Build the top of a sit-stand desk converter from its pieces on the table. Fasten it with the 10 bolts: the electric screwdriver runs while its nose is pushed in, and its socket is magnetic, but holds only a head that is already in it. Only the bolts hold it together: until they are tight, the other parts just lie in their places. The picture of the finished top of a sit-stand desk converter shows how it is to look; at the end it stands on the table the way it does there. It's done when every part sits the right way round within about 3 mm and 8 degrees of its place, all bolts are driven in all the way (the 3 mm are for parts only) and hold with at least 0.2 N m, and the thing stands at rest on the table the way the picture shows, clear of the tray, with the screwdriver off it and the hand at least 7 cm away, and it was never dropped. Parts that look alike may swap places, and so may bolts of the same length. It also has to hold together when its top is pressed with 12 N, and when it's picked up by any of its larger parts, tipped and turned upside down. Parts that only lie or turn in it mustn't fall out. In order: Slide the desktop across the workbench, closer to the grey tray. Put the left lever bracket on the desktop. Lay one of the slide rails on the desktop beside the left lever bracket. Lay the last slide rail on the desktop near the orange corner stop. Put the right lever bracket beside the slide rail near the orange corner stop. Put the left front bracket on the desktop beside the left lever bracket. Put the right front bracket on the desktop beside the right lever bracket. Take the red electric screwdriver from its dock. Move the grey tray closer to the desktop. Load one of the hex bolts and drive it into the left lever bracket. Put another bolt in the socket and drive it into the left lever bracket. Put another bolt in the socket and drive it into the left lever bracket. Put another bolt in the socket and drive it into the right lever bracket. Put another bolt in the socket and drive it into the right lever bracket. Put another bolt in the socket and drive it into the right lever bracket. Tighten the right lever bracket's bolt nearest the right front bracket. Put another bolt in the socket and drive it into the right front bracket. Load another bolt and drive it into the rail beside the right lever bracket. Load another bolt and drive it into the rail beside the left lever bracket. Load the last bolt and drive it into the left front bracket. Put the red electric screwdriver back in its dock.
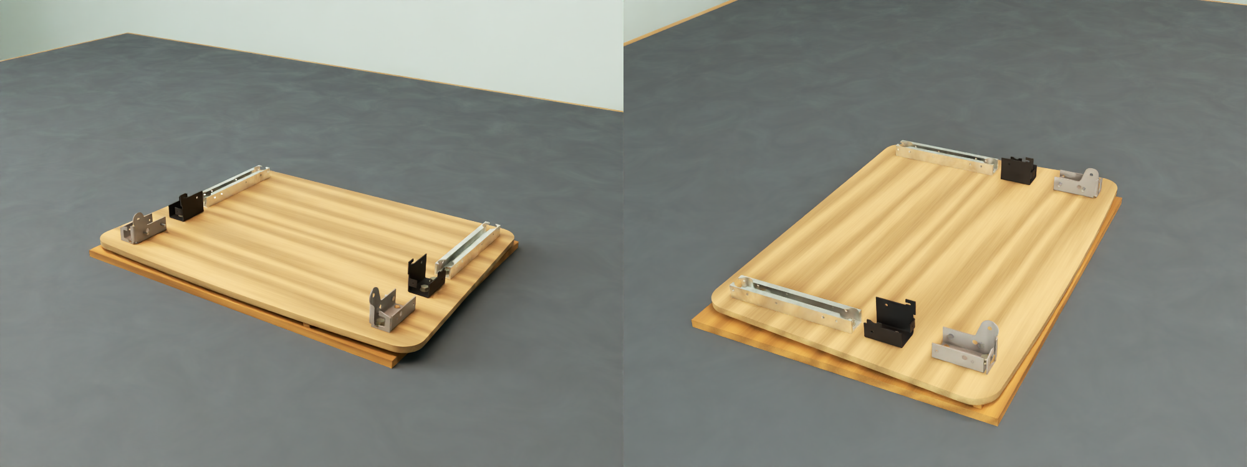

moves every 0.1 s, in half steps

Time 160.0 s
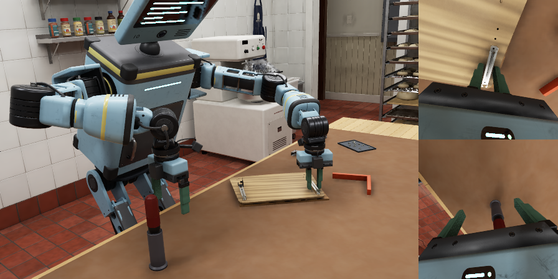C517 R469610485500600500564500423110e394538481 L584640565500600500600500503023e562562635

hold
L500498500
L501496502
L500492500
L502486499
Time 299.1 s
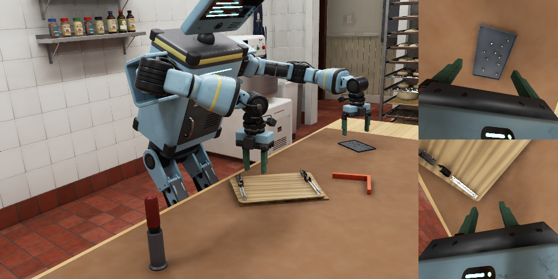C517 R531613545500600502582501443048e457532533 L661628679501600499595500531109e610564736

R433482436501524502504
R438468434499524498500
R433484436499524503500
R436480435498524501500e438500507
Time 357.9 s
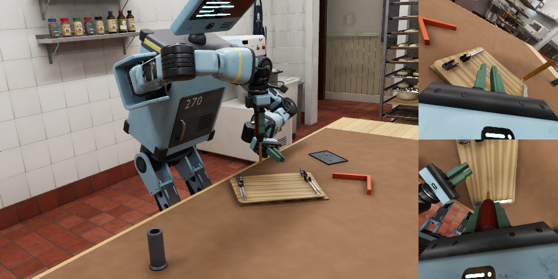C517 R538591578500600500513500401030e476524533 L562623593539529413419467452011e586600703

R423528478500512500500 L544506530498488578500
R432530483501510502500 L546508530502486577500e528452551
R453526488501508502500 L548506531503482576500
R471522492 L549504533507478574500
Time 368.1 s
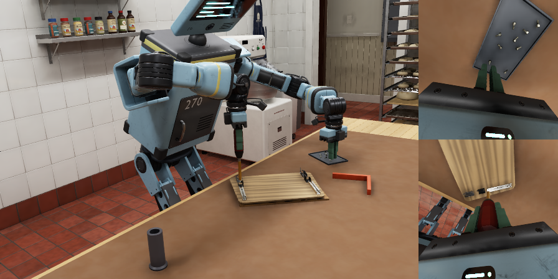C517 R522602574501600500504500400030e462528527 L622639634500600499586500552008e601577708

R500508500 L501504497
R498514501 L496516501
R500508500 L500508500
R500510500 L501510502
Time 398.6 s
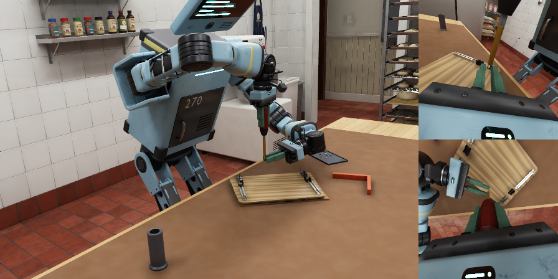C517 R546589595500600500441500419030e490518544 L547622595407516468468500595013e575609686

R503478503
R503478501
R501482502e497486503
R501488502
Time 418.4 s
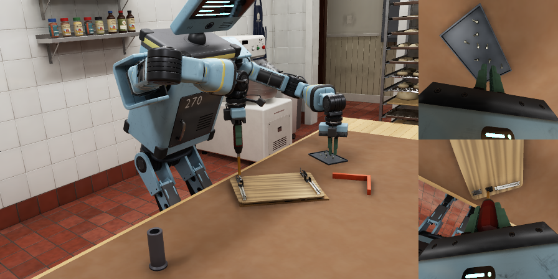C517 R522601582500600500503500400030e468525529 L624638642500600500591500458008e599577715

hold
hold
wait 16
R500500500
R500504500 L500504500
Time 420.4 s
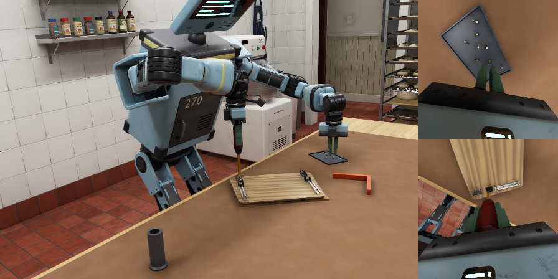C517 R522601582500600500503500400030e468525529 L624638642500600500591500458008e599577715

R501508502 L500510500
R503508501 L500512500
R503508501 L500510500
R502508499 L500508500
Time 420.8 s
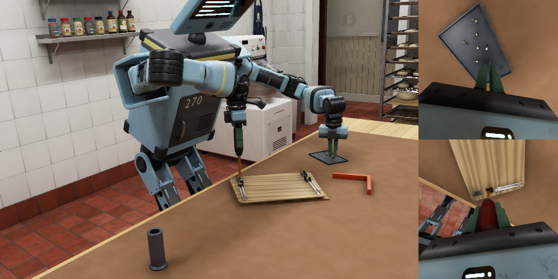C517 R522603582500600500503500400030e469526529 L624640642500600500591500458008e599578714

R502508499 L503510501
R500508500 L503510501
R500508500 L500510500
R500508500 L500510500
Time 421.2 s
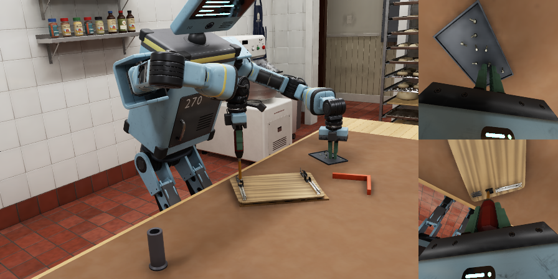C517 R522605582500600500503500400030e470528529 L624642642500600500591500458008e598579714

R500508500 L500508500
R500508500
R500508500
R500508500
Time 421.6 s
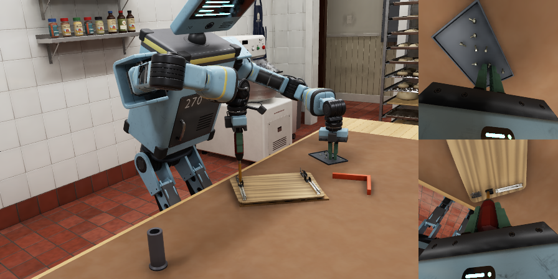C517 R522607582500600500503500400030e470529529 L624643642500600500591500458008e598579714

R500508500
R500508500
R498508501
R500498500
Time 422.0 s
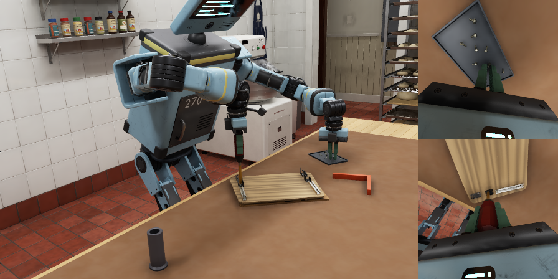C517 R522609582501600500503500400030e470530529 L624643642500600500591500458008e598579714

hold
hold
hold
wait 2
L500500500500500500503
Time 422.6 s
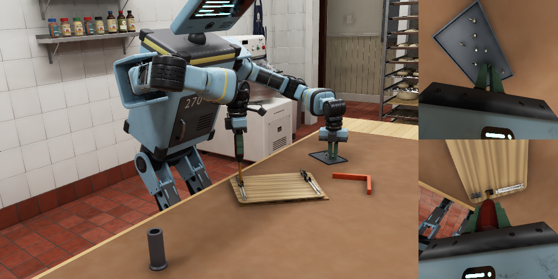C517 R522609582500600500503500400030e470530529 L624643642500600500591500458008e598579714

R498498501 L500500500500500500503
L500500500500500500496
hold
hold
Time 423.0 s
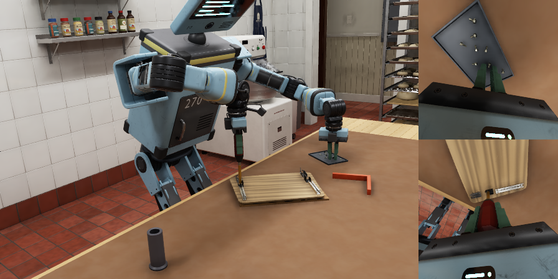C517 R522609582500600500503500400030e470530529 L624643642500600500591500458011e598579714

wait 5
L501502502
L501502504
L503500507
L503502507
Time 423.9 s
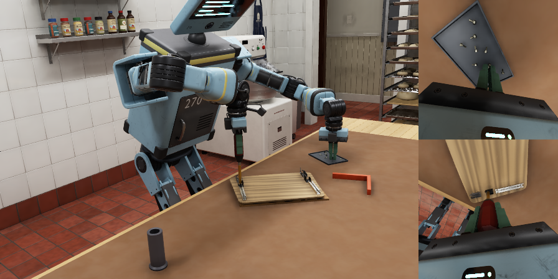C517 R522609582500600500503500400030e470530529 L625643643500600500591500458004e598579715

L501506504500500500495
hold
hold
hold
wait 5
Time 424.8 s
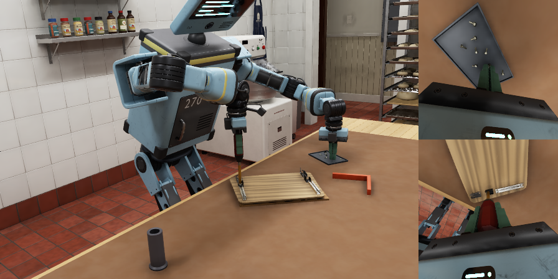C517 R522609582500600500503500400030e470530529 L625643643500600500591500458002e598579715

R503500501
R503502503
hold
R501502502
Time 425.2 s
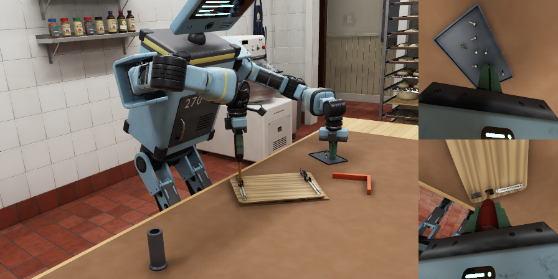C517 R522609582500600500503500400030e471530529 L625643643500600500591500458002e598579715

R498502501
hold
R499502498
R499504498
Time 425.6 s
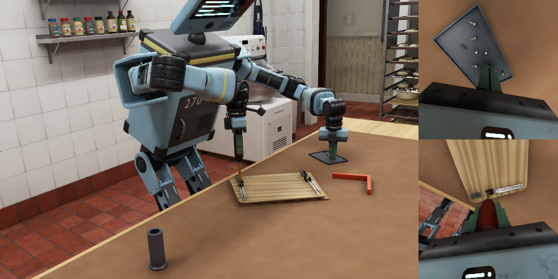C517 R522609582501600500504500400030e470530529 L625643643500600500591500458002e598579715

hold
R501502497
hold
R504502499
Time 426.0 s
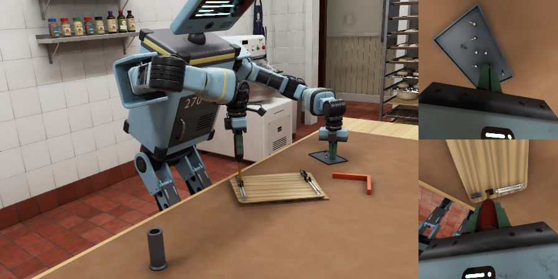C517 R522609582501600501503501400030e470530529 L625643643500600500591500458002e598579715

R503502501
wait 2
R500504500
hold
R500506500
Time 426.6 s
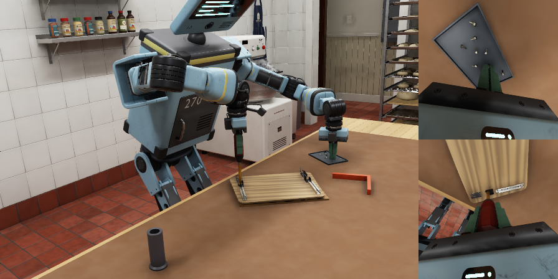C517 R522609582501600500503500400030e470530529 L625643643500600500591500458002e598579715

R500508500
hold
R500506500
hold
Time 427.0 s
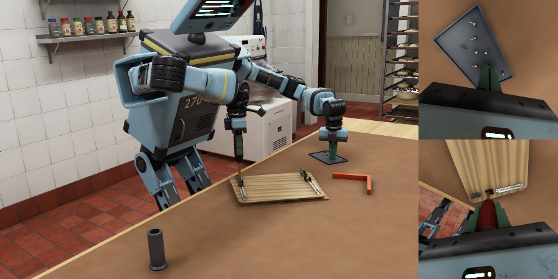C517 R522610582500600500503500400030e470531529 L625643643500600500591500458002e598579715

hold
hold
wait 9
R502498499
hold
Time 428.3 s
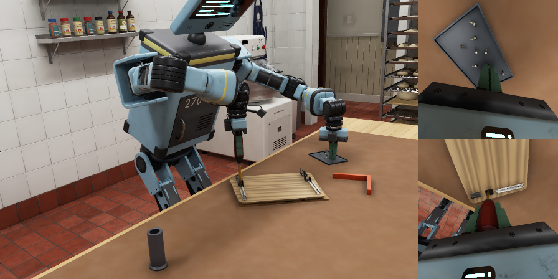C517 R522610582500600500503500400030e471531529 L625643643500600500591500458002e598579715

hold
R502500499
R502502499
hold
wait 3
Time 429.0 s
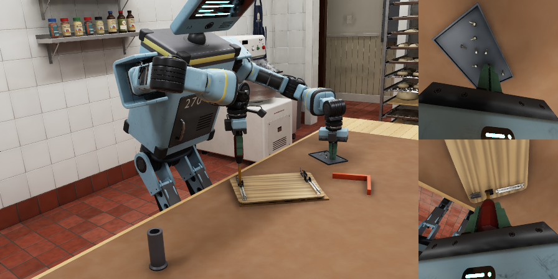C517 R522610582500600500503500400030e470531529 L625643643500600500591500458002e598579715

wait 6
R503504501 L503500501
L503494501
R502504499 L499480498499502498500
R502506499 L493466494499508498500
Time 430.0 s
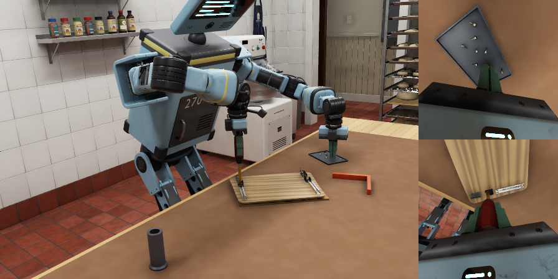C517 R522610582500600500503500400030e471531529 L625641643500600500590499457002e598578715

R502508499501500497500 L481464479496520495500
L469470465494536490500
R503508501 L453480450492552486500
L441488437491564482500
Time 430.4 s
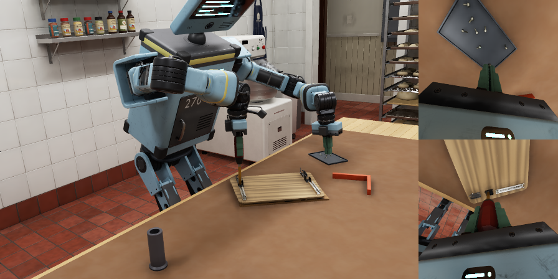C517 R522611582500600500503500400030e471532529 L616634634508599493571489431002e599577714

L433492432493572475500
L432492434494574472500
L432492434496574472500
L431492432499572468500
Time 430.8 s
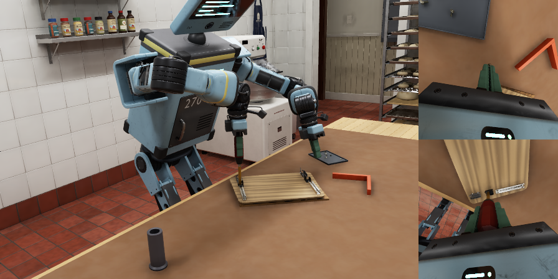C517 R522611582500600500503500400030e471532529 L601632619522595480519476405002e599580708

L432490434502570467500e502502444
R502506499 L434486433505570464500
L434486433507568463500
L434488433508566460500
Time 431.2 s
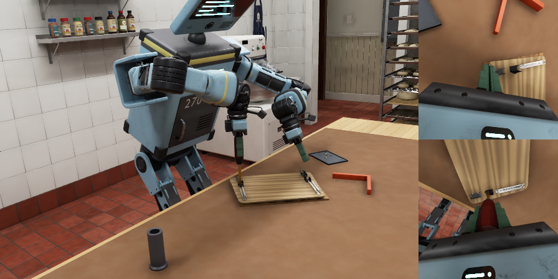C517 R522611582500600500503500400030e471532529 L586629604535588469462484409002e599580693

L444494442508556465500
L451506450508546471500
L468522467505530479500
L483534483502516489500
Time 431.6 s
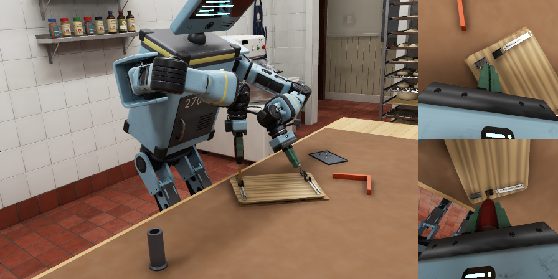C517 R522611582500600500504500400030e471532529 L577632595542582462434499425002e596581681

L492540495
L497538499
L500528500500500500500
L500520500
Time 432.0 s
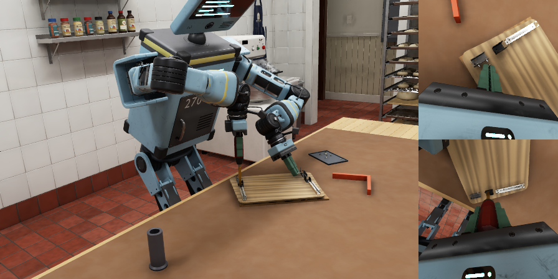C517 R522611582500600500504500400030e471532529 L576639595543582461433499426002e594584680

L499512498
L500514500
hold
hold
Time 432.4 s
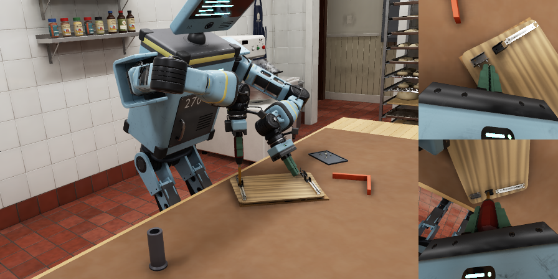C517 R522611582500600500504500400030e471532529 L576639595543581461433500426002e594585680

hold
hold
hold
hold
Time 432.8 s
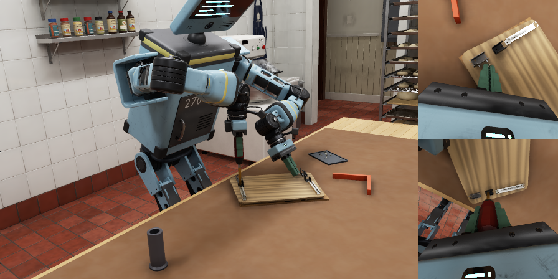C517 R522611582500600500504500400030e471532529 L576639595543581461433500426002e594585680

hold
hold
hold
hold
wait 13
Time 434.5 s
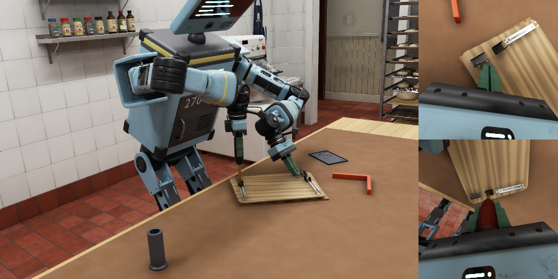C517 R522611582500600500503500400030e471532529 L576639595543581461433500426002e594585680

hold
hold
hold
hold
hold
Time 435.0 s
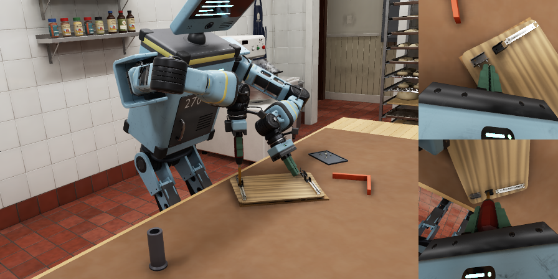C517 R522611582500600500503500400030e471532529 L576639595543581461433500426002e594585680

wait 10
R503502501502498499500
R503500501502496499500
R503492501501496497500
R502480499501494497500
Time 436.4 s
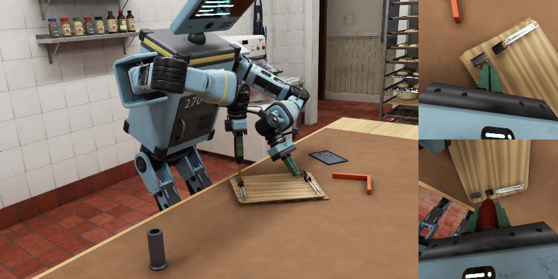C517 R522611582500600500505500400030e471531529 L576639595543581461433500426002e594585680

R506460500
R511450500502498499500 L500508500
R525446499 L500498500
R540446499e522466517 L499484498500500500500
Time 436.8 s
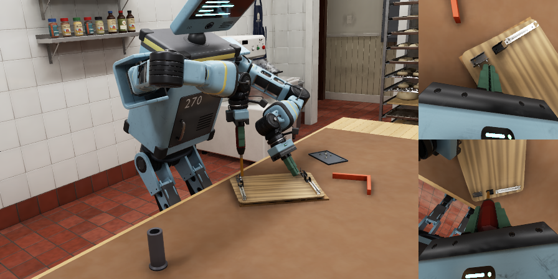C517 R524602582501600501508501400030e470527530 L576639595543581461433500426002e594584680

R561448502500502500500 L496468495494504496500
R574450504500504500500 L488462492486508492500
R583452504500504500500 L481464484476512483500
R582454503 L474472478470518477500
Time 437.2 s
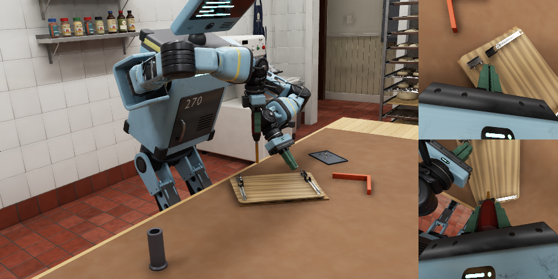C517 R540589583501600501506501400030e479522536 L573631592546574451429497430002e595584680

R581456503500502500500 L467476476464520473500e491512505
R575462505 L465478475459520471500
R559476503499502498500 L460478475457522467500
R540492499 L464480478460520468500
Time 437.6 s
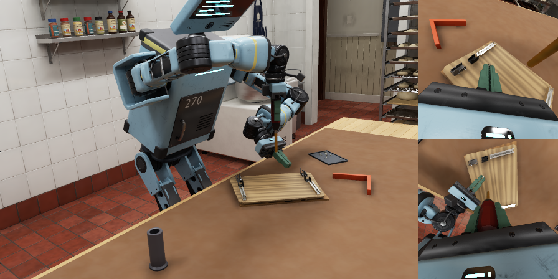C517 R556582583500600501504501400030e490520543 L566626587549545425418496443002e592588681

R522502500499502498500 L465480481463518471500
R507506502 L471482486470514477500
R502504499 L481488490479508484500
R500502500 L490494495490504491500
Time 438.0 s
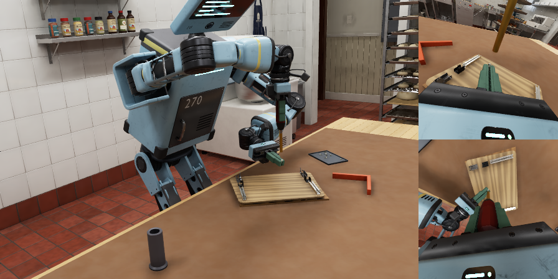C517 R559582583501600501504501400030e492520545 L560622584547518413412499453002e589592681

L497498499496502495500
L500500500
hold
hold
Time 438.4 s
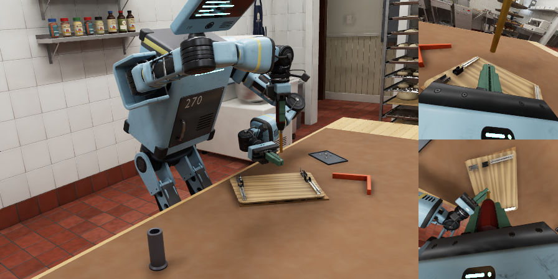C517 R559582583501600501503501400030e492521545 L559622584546516413412500453002e589593681

hold
hold
hold
hold
hold
hold
R500498500
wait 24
R500500500
R500508500
R498516501
R498524501
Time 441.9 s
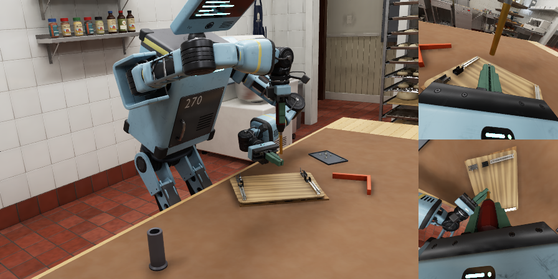C517 R559585584501600501504501400030e492522544 L559622584546516413412500453002e589593681

R498526501e503506501
R498522501 Le502496495
R500512500e502504499
R497514499
